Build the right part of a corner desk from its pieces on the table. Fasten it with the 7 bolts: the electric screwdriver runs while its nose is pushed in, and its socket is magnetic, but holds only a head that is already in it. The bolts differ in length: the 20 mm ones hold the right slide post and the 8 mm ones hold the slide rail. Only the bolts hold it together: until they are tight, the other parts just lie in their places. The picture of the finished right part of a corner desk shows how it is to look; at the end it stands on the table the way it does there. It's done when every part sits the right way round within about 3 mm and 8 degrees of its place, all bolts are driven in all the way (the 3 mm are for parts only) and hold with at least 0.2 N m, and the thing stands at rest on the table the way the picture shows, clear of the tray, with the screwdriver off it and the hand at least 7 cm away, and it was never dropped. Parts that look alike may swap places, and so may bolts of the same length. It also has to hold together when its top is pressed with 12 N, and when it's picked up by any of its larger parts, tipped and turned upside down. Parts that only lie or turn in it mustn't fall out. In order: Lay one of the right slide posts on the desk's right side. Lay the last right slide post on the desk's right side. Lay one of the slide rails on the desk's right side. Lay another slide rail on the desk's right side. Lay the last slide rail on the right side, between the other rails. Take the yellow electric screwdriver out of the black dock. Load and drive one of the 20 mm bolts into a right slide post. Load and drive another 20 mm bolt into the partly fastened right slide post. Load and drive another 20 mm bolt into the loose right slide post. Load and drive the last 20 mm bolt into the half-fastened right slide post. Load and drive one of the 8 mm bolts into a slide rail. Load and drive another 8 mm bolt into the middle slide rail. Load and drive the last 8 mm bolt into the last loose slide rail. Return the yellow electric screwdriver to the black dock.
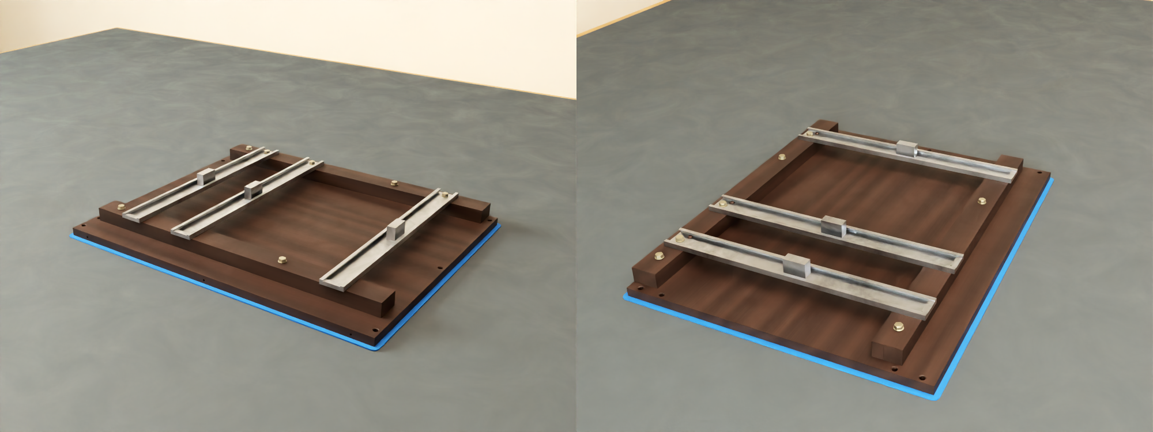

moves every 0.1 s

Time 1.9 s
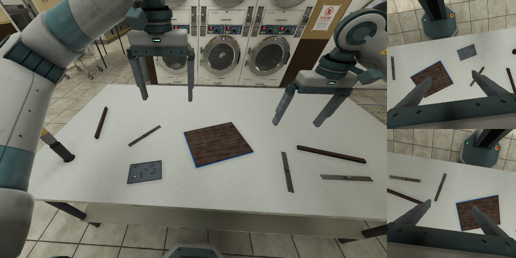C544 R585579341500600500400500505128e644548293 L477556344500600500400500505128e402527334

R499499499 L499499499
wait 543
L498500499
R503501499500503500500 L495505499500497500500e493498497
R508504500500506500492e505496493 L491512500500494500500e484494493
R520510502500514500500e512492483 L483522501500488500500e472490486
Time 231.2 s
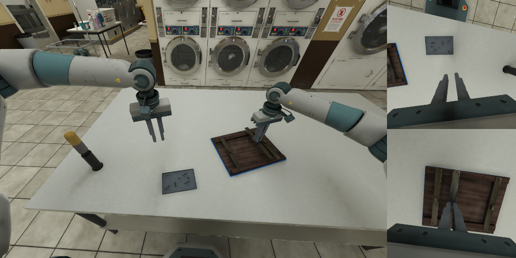C544 R579635371500600499404500471007e632567305 L461607347500600500405500470021e381527323

R498511499
hold
hold
R500500499
hold
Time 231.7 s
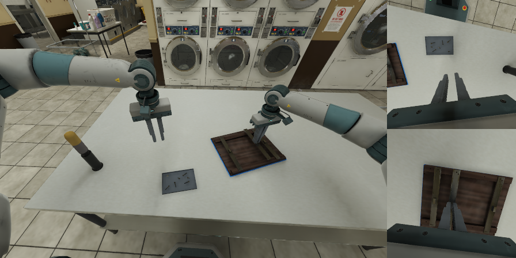C544 R578637371500600500404500470007e632569305 L461607347500600500405500470021e380527323

hold
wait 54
R500500499
R500502499
R500506499
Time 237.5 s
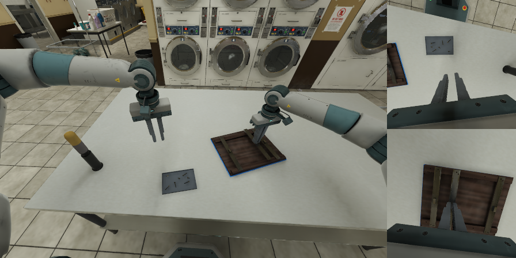C544 R578638371500600500404500471007e632569305 L461607347500600500405500470021e380527323

R501509498
R501510498500499500500
R500509498
R500506498
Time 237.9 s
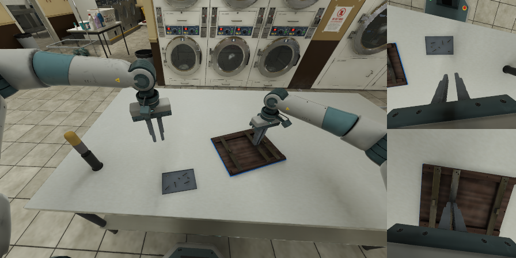C544 R579641371500600499405500470007e632570304 L461607347500600500405500470021e380527323

R499504499
R499502499
hold
hold
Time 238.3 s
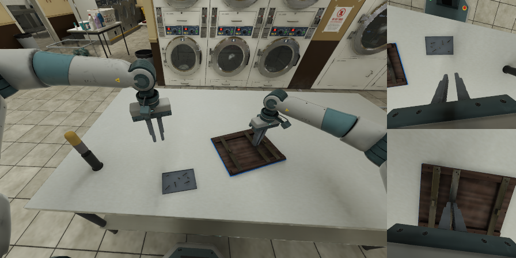C544 R579642371500600500405500470007e632571305 L461607347500600500405500470021e381527323

R500501499
hold
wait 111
R500501499500500500514
hold
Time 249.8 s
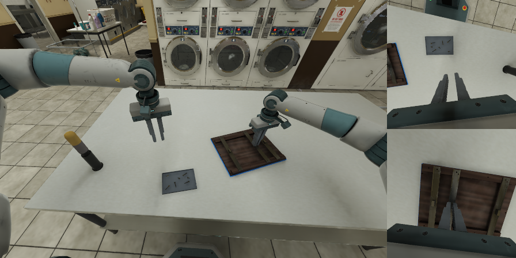C544 R579642371500600499405500470008e632571304 L461607347500600500405500470021e381527323

hold
hold
hold
R499497499 L499498499
R499494499 L499495500
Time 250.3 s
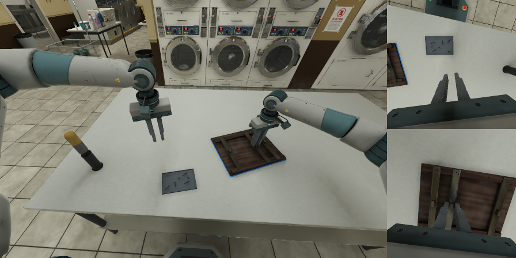C544 R579642371500600499405500470021e632571304 L461607347500600500405500470021e380527323

R499487499 L499486500
R500479498 L499476499
R500472498 L499463498
R499467499 L499453496
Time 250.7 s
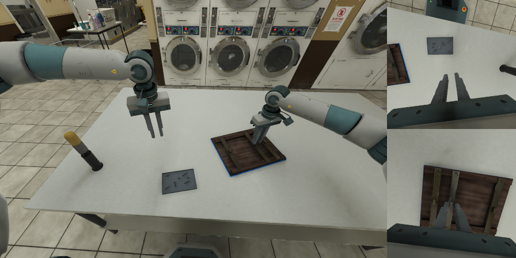C544 R579636370500600499405500470021e632569304 L461599347500600500405500470021e380525322

R499470500 L500448496
R500477500 L500449497
R500486500 L501458498e504479494
L500469500
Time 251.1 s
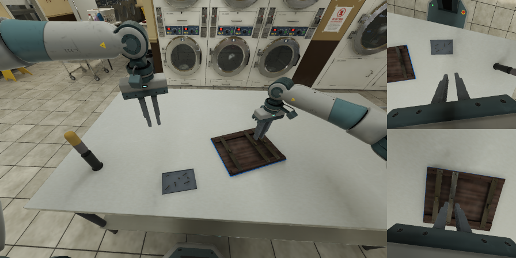C544 R579629371500600499405500470021e633565305 L461584347500600500405500470021e380517319

R500497499 L500482500
hold
hold
hold
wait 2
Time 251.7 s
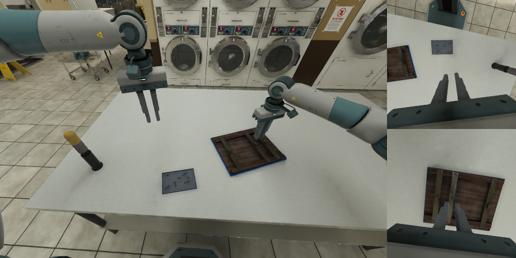C544 R579628371500600499405500470021e633565305 L461580347500600500405500470021e381514319

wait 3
B500504500
B500510500
B500518500
B500526500
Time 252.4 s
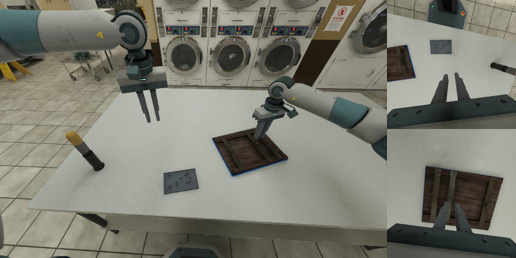C544 R578629371500600499405499470021e632565305 L461580347499600500405499470021e380514319

B500534499
B500541499
B500547499
B500553500
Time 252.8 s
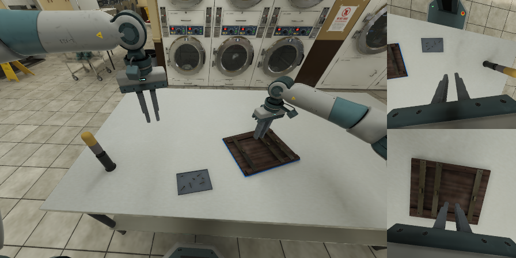C544 R578628371500600499405500470021e632565305 L461580347499600500405499470021e380514318

B500558499
B500563499
B500567499
B500571500
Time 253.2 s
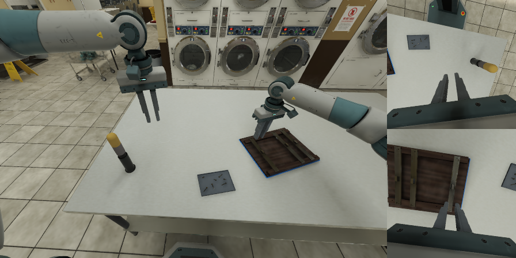C544 R578629371500600499405500470021e632565305 L461580347499600500405499470021e380514319

B501574499
B501575499
L499499499 B500576499
B500576499
